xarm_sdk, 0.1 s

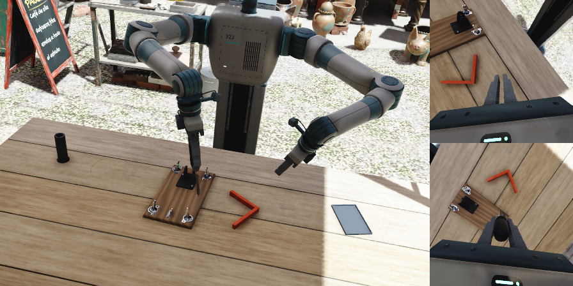R 739 -50 243, -2 14 -99, 91 42 4, 33. L 562 226 131, -29 -37 -88, -90 42 12, 11. Base. Camera 1760 149 982, -83 -12 -54, -19 98 8
right.set_servo_cartesian([739.0, -50.1, 242.6, 177.7, -7.7, 115.1])
right.set_gripper_position(217)
left.set_servo_cartesian([562.3, 225.9, 130.5, 171.9, -26.9, -111.3])
left.set_gripper_position(70)
base.move(0.0, 0.0, 0.0)

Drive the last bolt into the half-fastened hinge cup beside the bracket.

right.set_servo_cartesian([785.2, -63.6, 223.6, 179.7, -1.6, 108.9])
right.set_gripper_position(151)
left.set_servo_cartesian([561.0, 228.2, 129.5, 171.6, -26.4, -111.6])
base.move(0.2, -0.1, 0.0)
